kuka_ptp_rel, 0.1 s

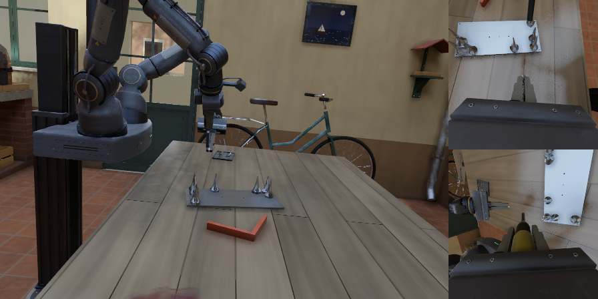R joints 7 20 -9 104 20 62 -35, 422 -210 258, -1 58 -82, 17 -81 -57, 35. L joints 7 51 22 110 1 18 96, 422 -23 123, 0 -61 -79, -100 0 0, 2. Torso joints 547. Base. Camera 482 -1251 415, 0 97 -23, 100 2 9

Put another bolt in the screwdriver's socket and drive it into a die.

R: PTP_REL {A1 0.47, A2 1.24, A3 1.20, A4 0.92, A5 2.77, A6 -1.02, A7 -1.56}
R: GRIP(0.3)
L: GRIP(0.4)
